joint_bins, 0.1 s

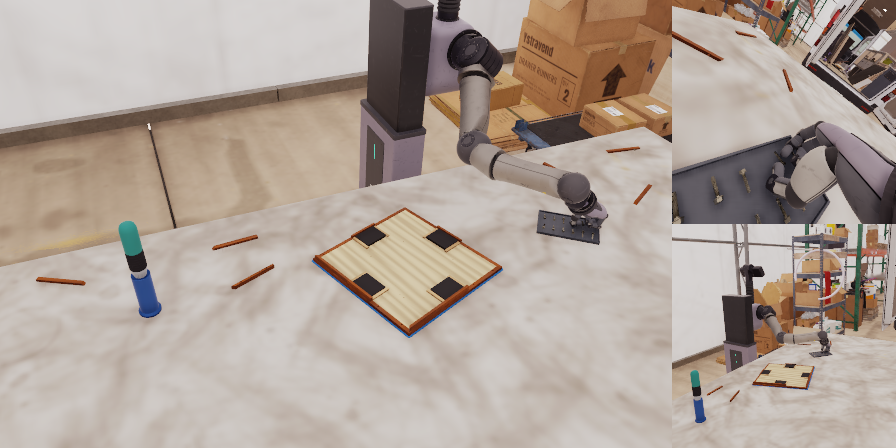R joints 137 138 81 69 -93 -90 -52, 135 -611 0, 5 24 -97, 99 -16 1, 4, tips 15 27 90, 15 52 92, 6 36 62, -8 34 55. Torso joints 663. Base. Camera -863 -1484 914, 28 74 -61, 93 -36 0

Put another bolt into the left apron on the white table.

128 128 128 128 128 128 128 16 128 128 128 128 128 128 128 128 128 128 128 128 128 128 128 128
